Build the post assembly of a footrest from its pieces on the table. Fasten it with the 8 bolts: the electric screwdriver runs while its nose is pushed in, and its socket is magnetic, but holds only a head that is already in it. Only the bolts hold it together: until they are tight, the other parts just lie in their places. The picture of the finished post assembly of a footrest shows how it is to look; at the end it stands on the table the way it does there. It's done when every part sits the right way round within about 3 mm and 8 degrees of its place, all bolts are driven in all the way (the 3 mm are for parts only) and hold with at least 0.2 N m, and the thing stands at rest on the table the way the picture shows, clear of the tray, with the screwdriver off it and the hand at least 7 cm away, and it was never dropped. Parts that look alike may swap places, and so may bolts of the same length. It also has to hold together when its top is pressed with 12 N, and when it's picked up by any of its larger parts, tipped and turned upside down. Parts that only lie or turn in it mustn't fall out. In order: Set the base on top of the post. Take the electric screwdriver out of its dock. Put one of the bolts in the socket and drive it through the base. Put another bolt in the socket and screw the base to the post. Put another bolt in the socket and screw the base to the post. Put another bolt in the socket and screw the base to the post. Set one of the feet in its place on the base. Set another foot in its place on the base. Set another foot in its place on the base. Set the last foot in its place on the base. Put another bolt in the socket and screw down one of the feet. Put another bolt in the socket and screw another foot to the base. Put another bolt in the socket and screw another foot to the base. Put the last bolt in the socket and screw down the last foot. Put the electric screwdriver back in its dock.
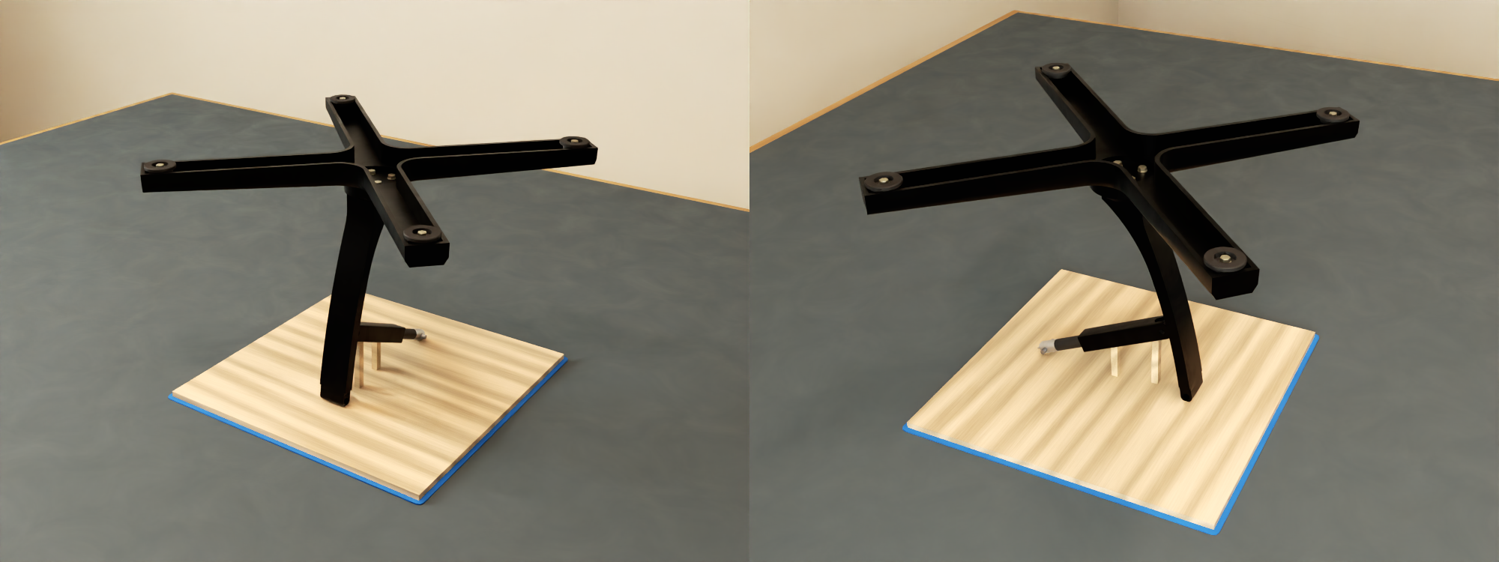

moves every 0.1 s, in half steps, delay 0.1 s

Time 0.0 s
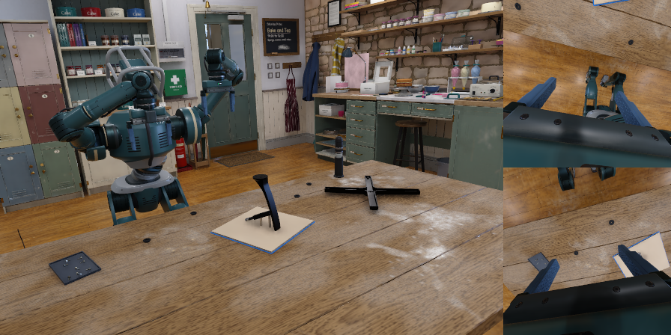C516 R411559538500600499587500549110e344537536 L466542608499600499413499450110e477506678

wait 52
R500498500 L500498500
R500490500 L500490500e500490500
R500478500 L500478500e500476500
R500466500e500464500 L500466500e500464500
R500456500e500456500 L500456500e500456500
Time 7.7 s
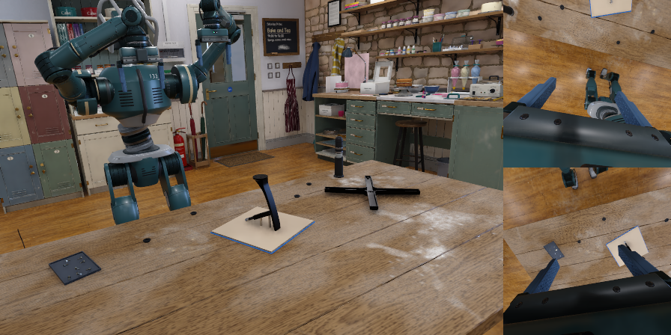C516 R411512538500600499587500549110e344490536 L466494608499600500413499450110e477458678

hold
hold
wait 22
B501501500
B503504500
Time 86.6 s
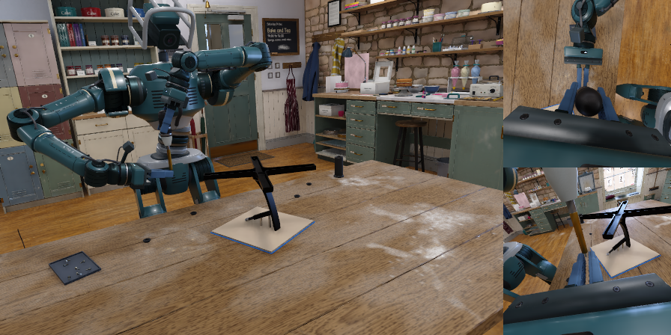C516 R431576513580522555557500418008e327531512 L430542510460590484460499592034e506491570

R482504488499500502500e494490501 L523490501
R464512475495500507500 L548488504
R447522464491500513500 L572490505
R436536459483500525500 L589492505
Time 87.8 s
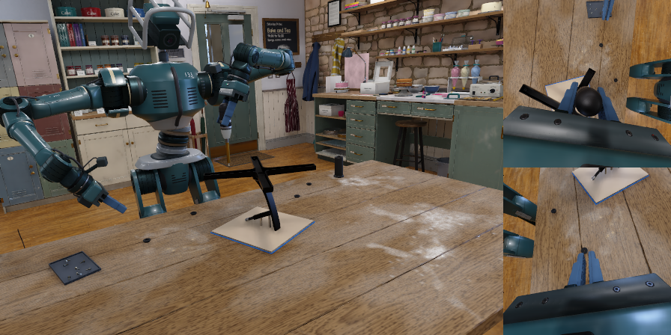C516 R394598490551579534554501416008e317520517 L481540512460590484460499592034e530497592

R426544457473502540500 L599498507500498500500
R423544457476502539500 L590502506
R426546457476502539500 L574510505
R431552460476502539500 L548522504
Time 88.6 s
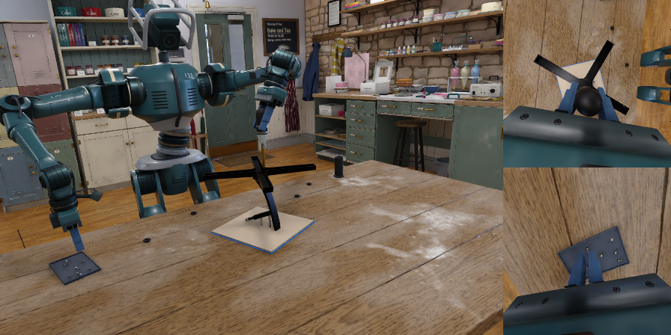C516 R367620474503600502552500415008e321521514 L503546514460590483459499591034e536503598

R488528492494500508500 L500510500
R496518499
R497510501 L500502500
R500506500
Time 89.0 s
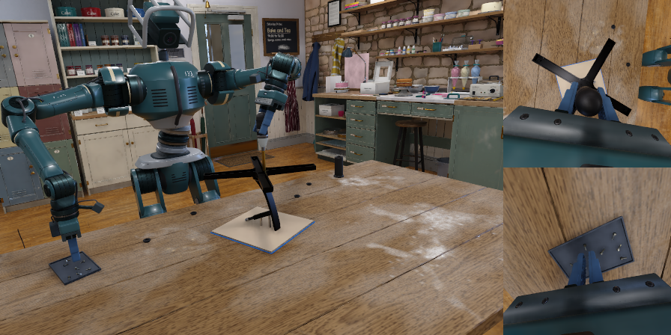C516 R365624473499600500552500414008e323522513 L503548514460590483459499591034e536503598

hold
hold
hold
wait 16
L500504500
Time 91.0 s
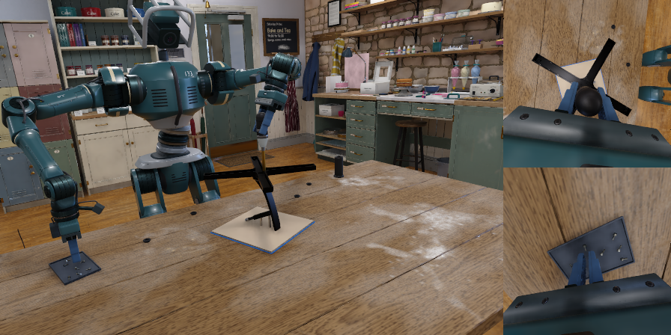C516 R365625473499600500552500414008e323522512 L503548514460590483459499591034e536503598

L500512500
L500512500
hold
hold
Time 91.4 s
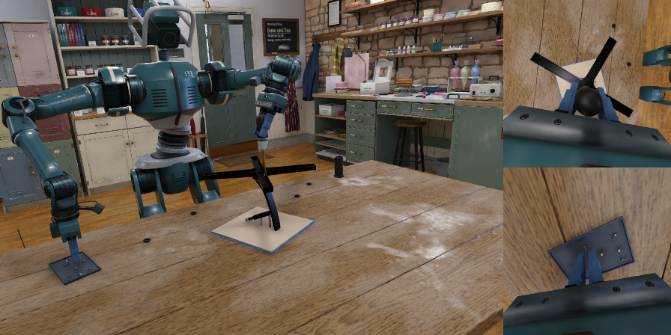C516 R365625473499600500552500415008e323522512 L503550514460590483459499591034e536504598

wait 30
R502502501 L500502500
R503504502 L500506500
R505506503 L501506498
R503510502 L502506497
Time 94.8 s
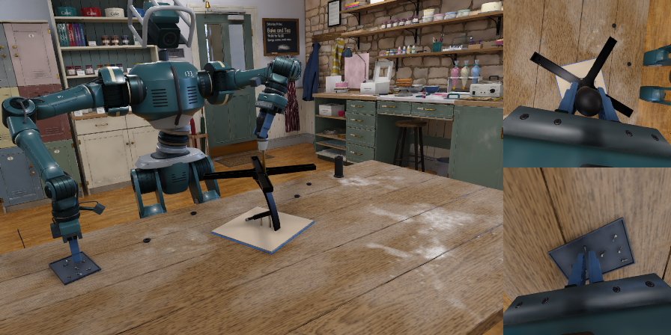C516 R366625473499600500552500414008e324522512 L503551514460590484459499591034e536504598

R502510501 L503504499497500501500
R500510500 L503504502
R500506500 L501504503
R500506500 L498504503
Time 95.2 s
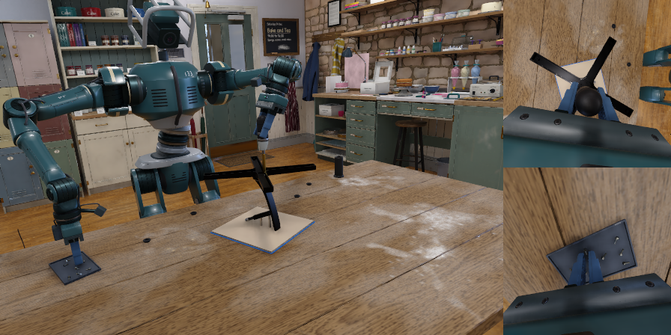C516 R366627474499600500552500415008e325523512 L503551514459590483459499591034e536505599

R500506500 L496504499
R500506500 L496506495
L498508496
R500502500 L501510498
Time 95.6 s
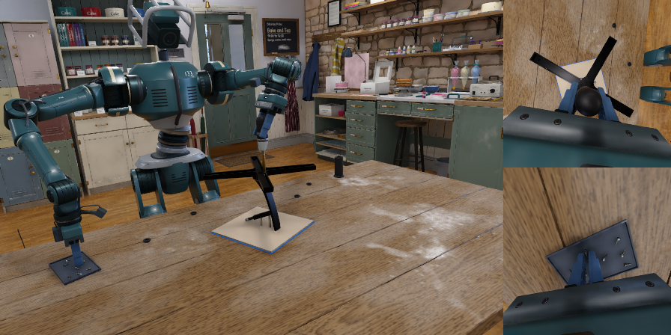C516 R366628474499600500552500414008e325524511 L503551514460590483459499591034e536504598

L503512499
L501514498
L501516498
L501516498
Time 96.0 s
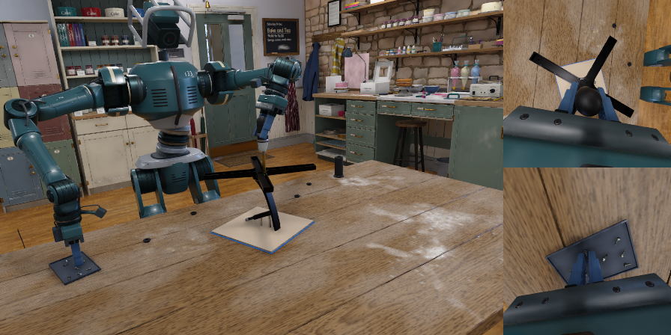C516 R366628474499600499552500414008e325524511 L503552514460590483459499591034e536505599

R500504500500502500493 L501516498
hold
R502504497500500500500
hold
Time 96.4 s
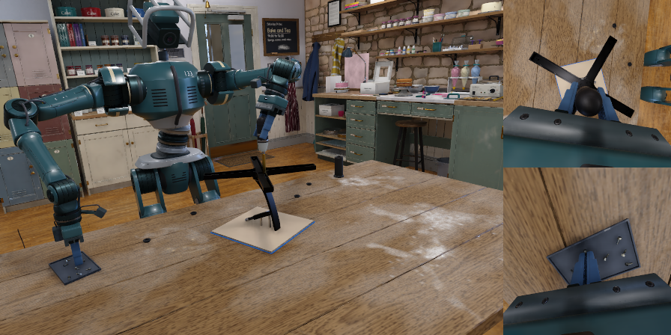C516 R366628474499600500551500414002e325524512 L503552514460590482459500591034e536505599

hold
hold
hold
L499514497
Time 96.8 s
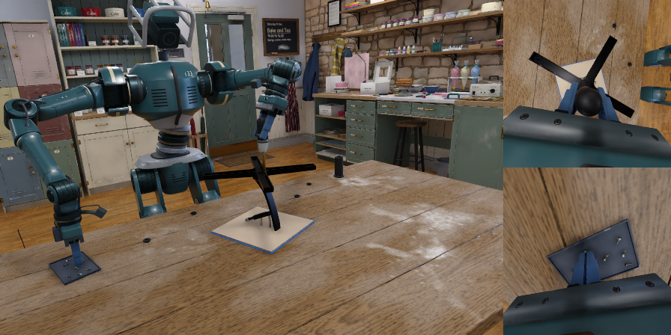C516 R366628474499600500551500414002e325524511 L503552514460590482459499591034e536505599

hold
hold
hold
hold
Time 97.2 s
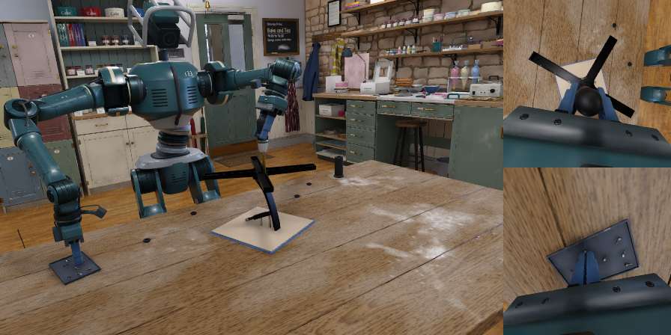C516 R366628474499600500551500414002e325524511 L503552514460590483459499591034e536505599

hold
L501514498
L501516498
hold
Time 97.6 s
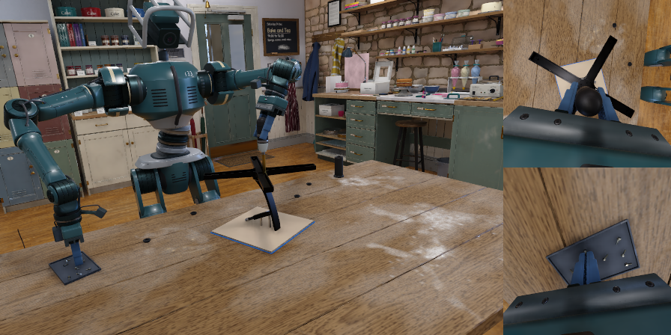C516 R366628474499600500551500414002e325524511 L503552514460590482459499591034e536505599

hold
hold
hold
hold
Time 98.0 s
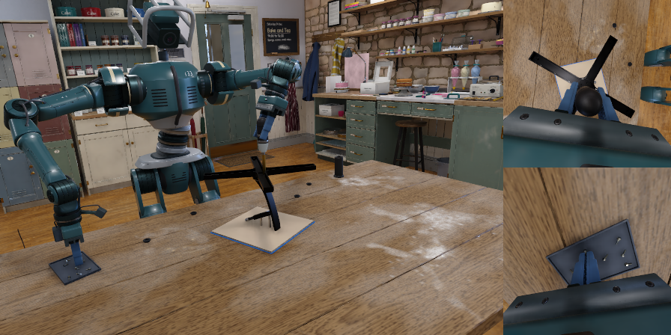C516 R366628474499600500551500414002e325524511 L503552514460590482459499591034e536505599

hold
hold
hold
hold
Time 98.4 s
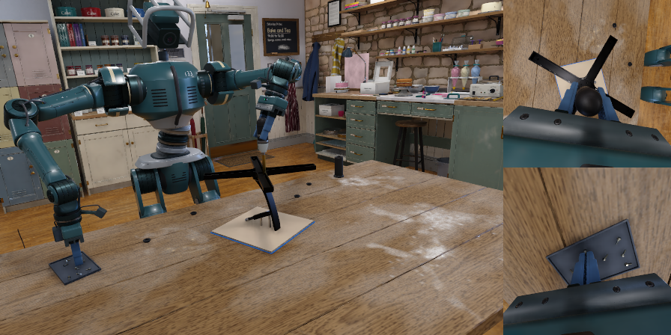C516 R366628474499600500551500414002e325524511 L503553514460590482459499591034e536505599

hold
hold
hold
hold
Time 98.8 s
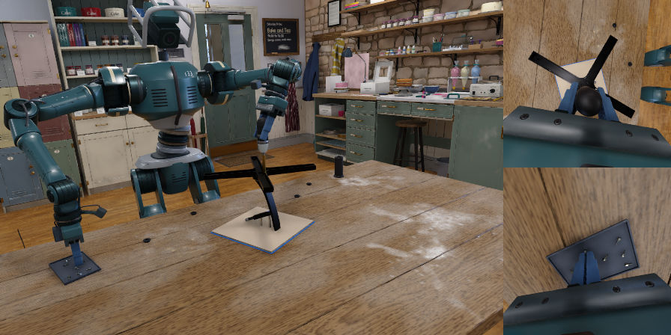C516 R366628474499600500551500414002e325524511 L503553514460590483459499591034e536505599

hold
hold
hold
hold
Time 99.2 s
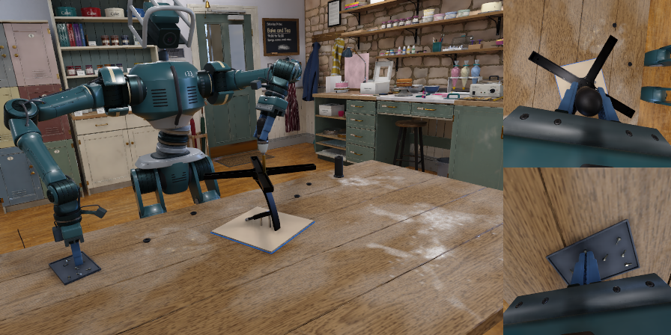C516 R366628474499600500551500414002e325524511 L503553514460590483459499591034e536505599

hold
hold
hold
hold
